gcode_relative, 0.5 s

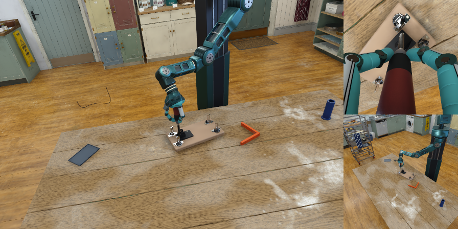R 115 -532 170, 3 0 -100, -99 10 -3, 23, tips 0 -21 152, 16 9 151, -18 10 151. Base. Camera 897 -1123 870, -67 48 -56, 64 76 -11

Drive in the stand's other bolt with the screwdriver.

G91 G1 X-1.2 Y2.4 Z18.4 A0.0 B0.0 C0.0 S8.5
